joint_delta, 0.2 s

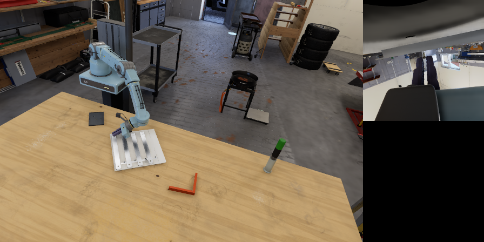R joints -60 83 -10 54 -75 91 -72, 532 416 801, 54 -68 -50, 78 62 0, 6. Torso joints 575. Base. Camera 1413 1034 1691, -79 -19 -58, -32 94 12

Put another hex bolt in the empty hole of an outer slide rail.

R500506500495500500500494 B500500500
